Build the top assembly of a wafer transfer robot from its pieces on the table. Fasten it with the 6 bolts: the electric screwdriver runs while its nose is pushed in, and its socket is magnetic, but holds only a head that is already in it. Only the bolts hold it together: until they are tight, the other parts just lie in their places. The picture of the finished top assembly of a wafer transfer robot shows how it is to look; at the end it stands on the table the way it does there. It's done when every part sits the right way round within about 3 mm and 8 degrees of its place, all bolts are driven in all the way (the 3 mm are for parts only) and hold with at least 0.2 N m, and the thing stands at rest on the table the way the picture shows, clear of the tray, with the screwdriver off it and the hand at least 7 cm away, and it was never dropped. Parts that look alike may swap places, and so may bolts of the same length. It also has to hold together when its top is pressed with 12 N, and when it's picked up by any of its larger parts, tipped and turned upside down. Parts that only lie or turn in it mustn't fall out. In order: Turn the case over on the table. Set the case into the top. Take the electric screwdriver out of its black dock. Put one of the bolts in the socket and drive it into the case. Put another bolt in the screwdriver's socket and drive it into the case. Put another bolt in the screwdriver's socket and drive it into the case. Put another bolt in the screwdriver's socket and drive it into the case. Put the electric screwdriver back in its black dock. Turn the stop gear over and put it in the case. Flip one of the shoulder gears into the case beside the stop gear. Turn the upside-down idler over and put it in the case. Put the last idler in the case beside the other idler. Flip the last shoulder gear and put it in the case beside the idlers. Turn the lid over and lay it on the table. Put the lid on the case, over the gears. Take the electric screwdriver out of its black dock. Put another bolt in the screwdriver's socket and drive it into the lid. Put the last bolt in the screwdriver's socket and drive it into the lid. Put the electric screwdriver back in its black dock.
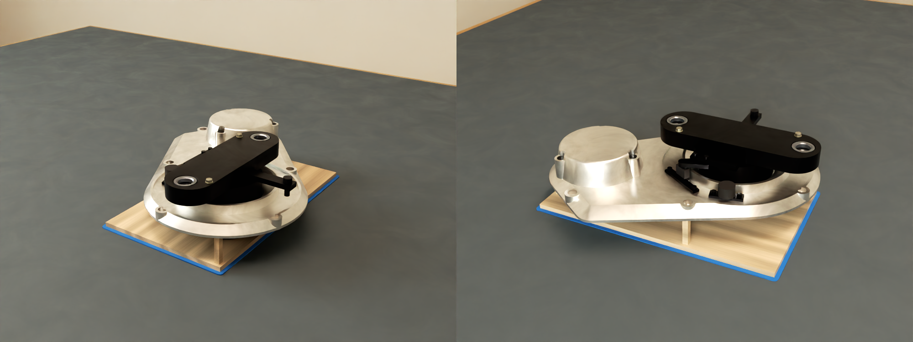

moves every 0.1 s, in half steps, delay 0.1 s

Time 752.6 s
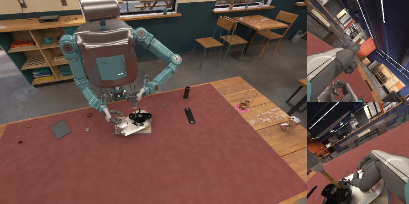C545 R452685396595532503503501400005t518532607i518561608m506543574e361674476 L457642405401491487487505599000t565405579i522460574m505461573e540636492

hold
Li500500494
hold
hold
Lm500499494
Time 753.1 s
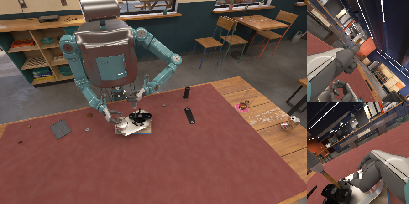C545 R452685396595532503503501400005t518532607i518561608m506543574e361674476 L457643405401492487487505599000t565405579i521461574m505462572e540636493

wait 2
Lm500498493
L500504500
hold
L500506498
hold
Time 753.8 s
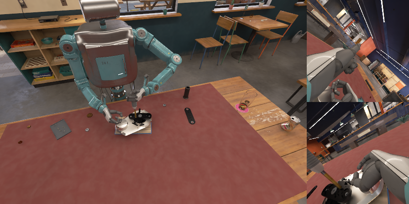C545 R452685396595532503503501400005t518532607i518561608m506543574e361674476 L457643405401492487487505599000t565405579i521461574m505462572e540636493

hold
L502506500
hold
hold
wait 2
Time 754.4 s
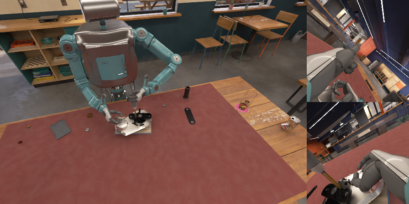C545 R452685396595532503503501400005t518532607i518561608m506543574e361674476 L457643405401492487487505599000t565405579i521461574m505462572e540636492

hold
hold
hold
L500506500
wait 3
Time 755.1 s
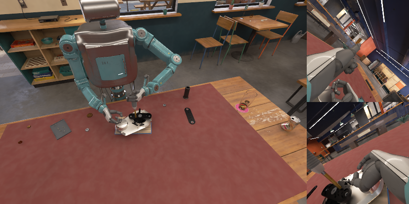C545 R452685396595532503503501400005t518532607i518561608m506543574e361674476 L456643405401492487487505599000t565405579i521461574m505462572e540636492

L502506500
hold
hold
hold
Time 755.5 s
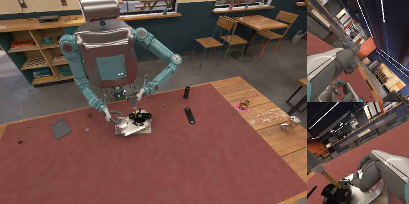C545 R452685396595532503503501400005t518532607i518561608m506543574e361674476 L457643405401492487487505599000t565405579i521461574m505462572e540636492

hold
L500506498
hold
hold
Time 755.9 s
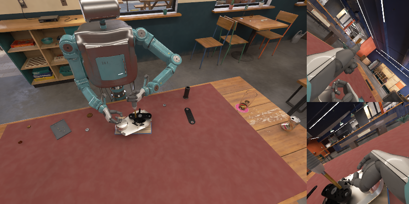C545 R452685396595532503503501400005t518532607i518561608m506543574e361674476 L456643405401492487487505599000t565405579i521461574m505462572e540636492

L502506500
hold
hold
hold
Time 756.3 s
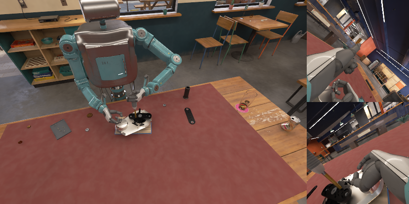C545 R452685396595532503503501400005t518532607i518561608m506543574e361674476 L457644405401492487487505599000t565405579i521461574m505462572e540636492

hold
L500506500
hold
hold
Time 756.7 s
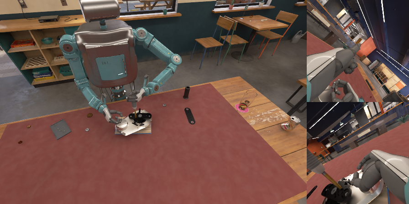C545 R452685396595532503503501400005t518532607i518561608m506543574e361674476 L456644405401492487487505599000t565405579i521461574m505462572e540636492

L502506498
hold
hold
L500506500
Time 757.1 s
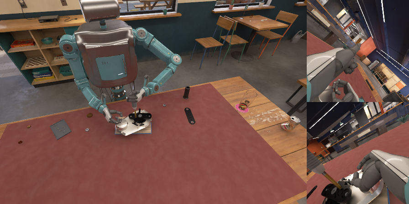C545 R452685396595532503503501400005t518532607i518561608m506543574e361674476 L457644405401492487487505599000t565405579i521461574m505462572e540636492

hold
hold
hold
hold
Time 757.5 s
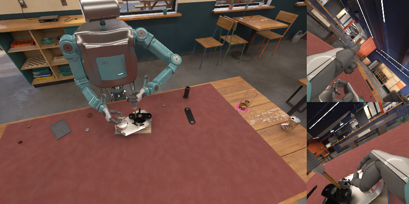C545 R452685396595532503503501400005t518532607i518561608m506543574e361674476 L457644405401492487487505599000t565405579i521461574m505462572e540637492

L502506500
hold
hold
hold
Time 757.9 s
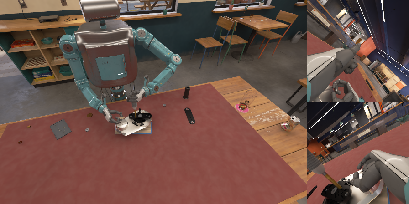C545 R452685396595532503503501400005t518532607i518561608m506543574e361674476 L457644405401492487487505599000t565405579i521461574m505462572e540637492

L500506498
hold
L500506500
R492496499500500502500e485500493
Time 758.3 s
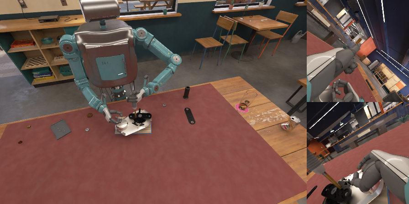C545 R452685396595532503503501400005t518532607i518561608m506543574e361674476 L457644405401492487487505599000t565405579i521461574m505462572e540637492

R474488498499498506500
R452482496499498510500e445494483
R430482494499498516500
R414486493498496522500i500501500 L502506500
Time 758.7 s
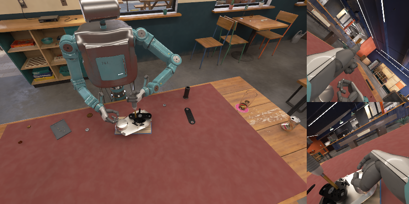C545 R444683396593537504504501400005t518532607i518561608m506543574e354674474 L457644405401492487487505599000t565405579i521461574m505462572e540637492

R404490492498496524500
R400496492498496526500
R398500491498496526500 L500506498
R398504491498496526500t500499500
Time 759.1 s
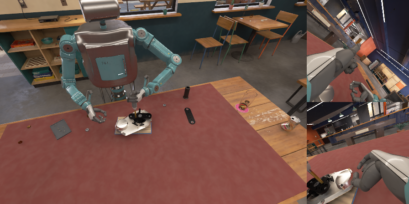C545 R423682394584553506506500400005t518532607i518562608m506543575e338669472 L457644405401492487486505599000t566405579i521460574m505462572e540637493

R400504494496494526500e409446486 Lm500498494
R400506494498494526500
R400508494498496526500 Lm500498494
R400512494498496526500
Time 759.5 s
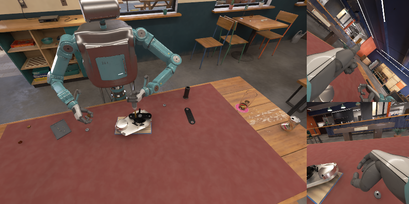C545 R401683393573569507510500400006t518532607i518562608m506543575e319659469 L457645405401492487487505599000t566405579i521461574m505463571e540637492

R400510494498496526500 L500506500
R400512492498496526500t500499500i500501500 Lm500498493
R400514492498496526500
R400516492498496526500
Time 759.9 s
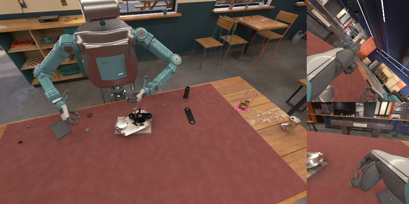C545 R379686391558581507513499401007t518531606i518563608m506543575e304645469 L457645405401492487487505599000t566405579i521461574m505463571e540637492

R402516492496496526500
R402518492496496526500
R400520492498496526500
R404522492498496526500
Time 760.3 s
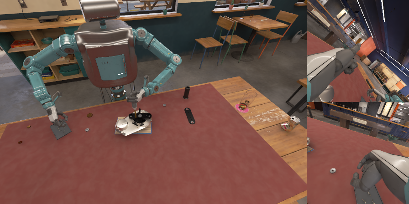C545 R358690389542590506516499401007t518531606i518563608m506543575e296630469 L457645405401492487487505599000t566405579i521461574m505463571e540637492

R414524495498496524500
R430524498498498520500
R448522498499498514500
R468516497499498508500
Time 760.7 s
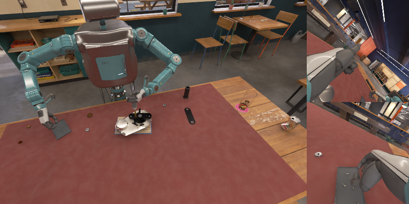C545 R340695389528596506518501402007t518531606i518563608m506543575e292622470 L457645405401492487487505599000t566405579i521461574m505463571e540637492

R486508499500500504500
hold
hold
hold
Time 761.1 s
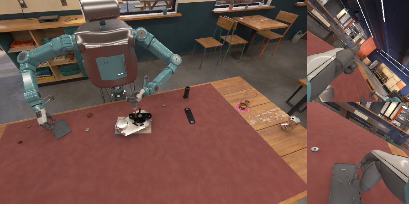C545 R337696388525597505518501402007t518531606i518563608m506543575e292621470 L457645405401492487487505599000t566405579i521461574m505463571e540637492

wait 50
R502506500
R506524501
R510544501
R512558499
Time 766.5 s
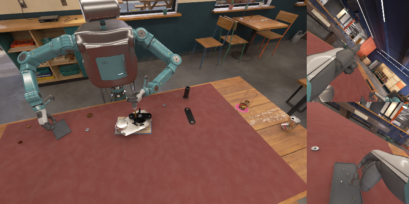C545 R338698388525597505518501402007t518531606i518563608m506543575e293623469 L457645405401492487487505599000t566405579i521461574m505463571e540637492

R516560499
R512550499
R504536498
R500518500
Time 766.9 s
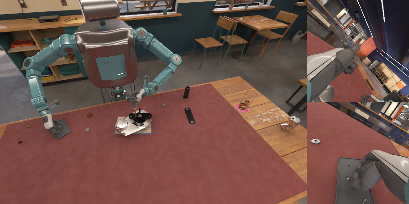C545 R341710388525597506518501402007t518531606i518563608m506543575e296632468 L456645405401492487487505599000t566405579i521461574m505463571e540637492

hold
hold
hold
Ri499500500
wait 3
Rt499500501
hold
hold
Rt499499501
hold
R500506500
Rt500499501
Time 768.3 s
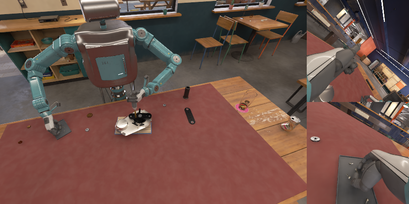C545 R341712388525597505518500402007t517531606i518563608m506543575e297633468 L457645405401492487487505599000t566405579i521461574m505463571e540637492

R498504500t500501500i500499500m500500499
Rt500504499i500497499m500500498
Rt500506498i501495498m501500497
R500504502i501495498m501500497
Rm500500497
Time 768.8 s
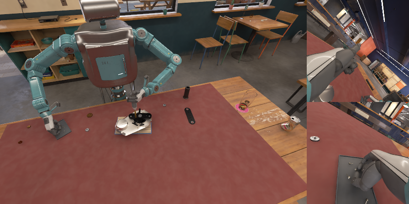C545 R340712388525597505518501402001t518535605i518560606m506543572e297633468 L457645405401492487487505599000t566405579i521461574m505463571e540637492

Rt500502499i500498499m500500497
Rt500502500i500498500m500500497
R500504500m500500497
Rm500500497
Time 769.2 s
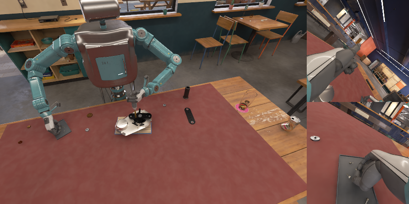C545 R340712388525597505518501402000t518538604i519556605m507543568e297633468 L456645405401492487487505599000t566405579i521461574m505463571e540637492

R500506500t500497502i500503502m500500497
Ri499503502m500501500
Rm500501503
Rt500500501i500500501m500500504
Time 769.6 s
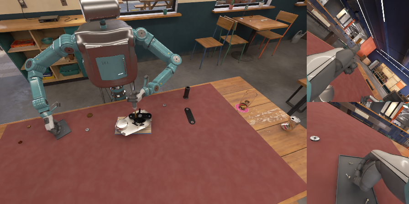C545 R340712388525597505518500402000t518538604i519557606m507544566e297633468 L457645405401492487487505599000t566405579i521461574m505463571e540637492

R500504502t500502500i500498500m500500501
Rt500503500i500497500m500500498
Rt500503499m500500497
Rt500503500i500497500m500500497
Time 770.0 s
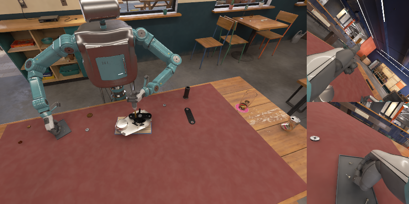C545 R340712388525597505518500402000t518540604i519555606m507544567e297633468 L457645405401492487487505599000t566405579i521461574m505463571e540637492

Rt500503500m500500497
R502506500
Rt500503499i500497499m500501498
R500506502
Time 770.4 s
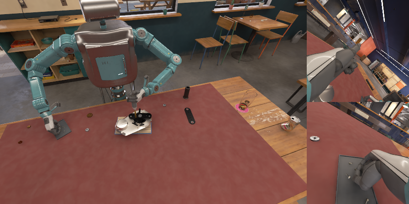C545 R340712388525597505518500402000t518541604i519554606m507544564e297633468 L457645405401492487487505599000t566405579i521461574m505463571e540637492

Rm500501499
hold
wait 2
Re497492492
hold
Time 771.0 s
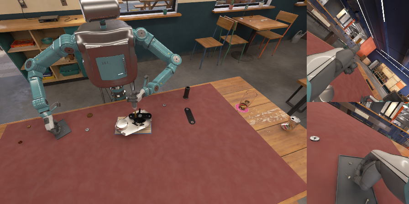C545 R340712388525597505518500402000t518541604i519554606m507545563e297633468 L457645405401492487487505599000t566405579i521461574m505463571e540637492

Rt500503499
hold
hold
R500502502
R502496502
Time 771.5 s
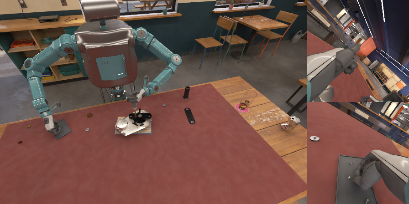C545 R340712388525597505518500402000t518541604i519554606m507545563e297632467 L457645405401492487487505599000t566405579i521461574m505463571e540637492

R502488500
R500480498t500504499
R500476500i501496498
R502474500
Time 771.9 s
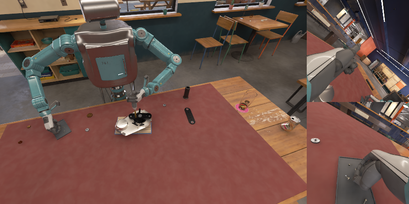C545 R341709388525597505518501402000t518541605i519554607m507545563e296630467 L456645405401492487487505599000t566405579i521461574m505463571e540637492

R502482500
hold
hold
hold
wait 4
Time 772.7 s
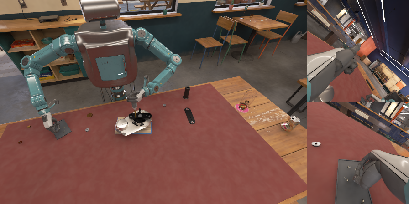C545 R341706388525597505518501402000t518541605i519554607m507545563e295628467 L456645405401492487487505599000t566405579i521461574m505463571e540637492

hold
hold
hold
hold
hold
hold
hold
hold
hold
hold
hold
hold
hold
hold
hold
Rt501504498
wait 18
R506492501502498498500 L502500500
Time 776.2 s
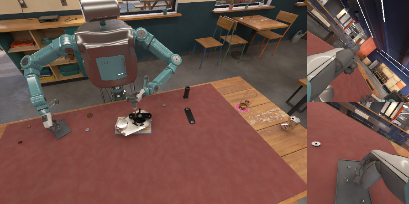C545 R341706388525597505518501402000t518541605i519554607m507545563e295628467 L456645405401492487487505599000t566405579i521461574m505463571e540637492

R514480501503498494500 L502492500
R526470502503498486500 L500478498
R540468503506498476500 L494466497
R550468506509496469500 L482452496i501499494
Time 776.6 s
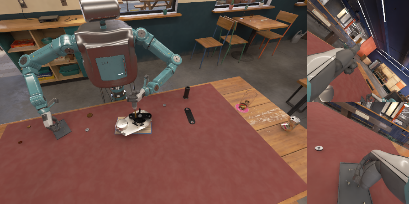C545 R344703389530595507520501402000t518541605i519554607m507545563e294625466 L457643405401492487487504599000t565405579i521461574m505463571e541636493

R556470507509496465500e504508496 L468450495500498500500
R562472507509496463500 L456446494
R567474510509496461500 L450446496
R570474508509496461500 L446448493500498498500
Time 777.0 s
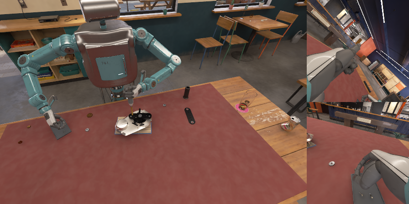C545 R356696390551585514523502403000t518541605i519554607m507545563e294626465 L451633404401491486486504599000t565405579i522461573m505463570e538638491

R572476506509494461500 L447452491500496498500
R572478506509494461500 L447454491
R570480508509496463500 L446456493i500499494
R568482508509496463500 L446456493500496500500
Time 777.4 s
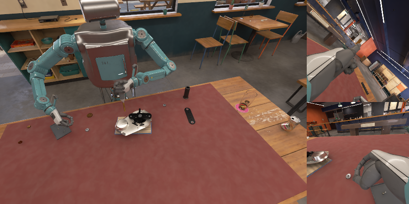C545 R372690392572565522527502404000t518541605i519554607m507545563e301639467 L439623402402492485484504599000t565405579i522461573m505463570e529647486

R572482508509496463500 L444454493
R574482508509496463500 L442454493
R573482510509496463500 L438456493500498498500
R573482510509496463500 L438460493500496498500
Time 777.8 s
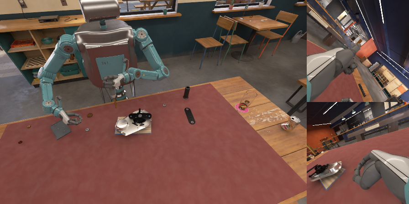C545 R388685394586542528530501405000t518541605i519554607m507545563e310651468 L428613401402491483483504598000t565405579i522462573m505463570e516653478

R571484512509496463500 L440462493
R571484512507496462500e560544501 L443462491m501498493
R573482512509496463500 L445464489500498498500
R571484510509496465500 L451468492500496498500
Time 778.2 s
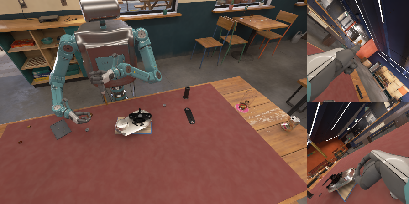C545 R404680397593515533533498406000t518541605i519554607m507545563e323661468 L415605399402491482481503598000t565405579i522462573m505463570e501655469

R565488512509496467500 L458474494
R555492509506498472500 L468480497
R542494506504498480500 L474484498
R524496504503498488500 L484490499
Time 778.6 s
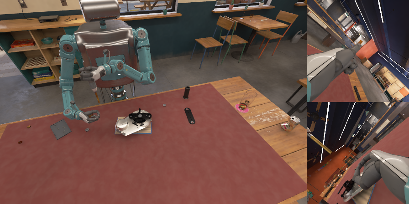C545 R418676399593490535535496406000t518541605i519554607m507545563e337668469 L406599397402492480480503598000t565405579i522462573m505464570e490654464

hold
R502500500
L500498500
hold
hold
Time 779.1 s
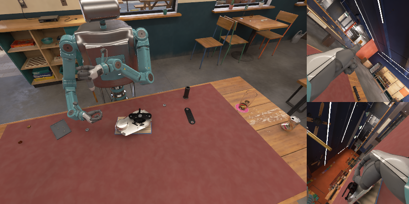C545 R421675400592485536536495407000t518541605i519554607m507545563e340670469 L404598397402492480480503598000t565405579i522462573m505464570e488653463

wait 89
L500502500
R500500500500498500500 L500516502500502498500
R500500500500494500500 L500534502500504498500
R500500498500492500500 L500552504500508498500
